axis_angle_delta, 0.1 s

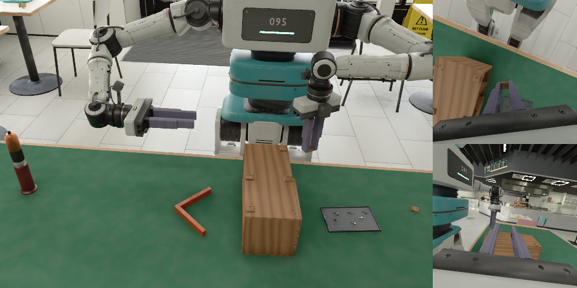R 387 -220 267, 0 100 0, 100 0 0, 34. L 304 123 149, 0 1 -100, -50 87 1, 20. Base. Camera 1275 -68 813, -82 -8 -57, -10 99 1

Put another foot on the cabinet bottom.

right position: 0.0 0.0 0.0; rotation: -0.04 0.95 0.30 0.1
left position: 0.3 -4.9 1.6; rotation: -0.04 0.00 1.00 12.2; gripper: 0.0
base: 0.0 0.0 0.0
